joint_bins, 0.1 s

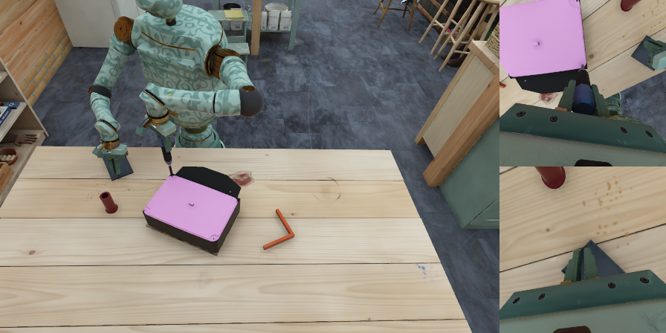R joints 42 21 -56 100 63 -103 63, 481 -71 41, 30 14 -95, 43 -90 0, 8. L joints 114 48 -99 120 132 -105 89, 418 192 280, 2 0 -100, -25 -97 0, 27. Torso joints 321. Base. Camera 974 799 1083, -59 -28 -76, -48 88 4

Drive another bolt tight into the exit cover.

128 128 128 128 128 128 128 21 127 128 128 128 126 129 128 1 128 128 128 128
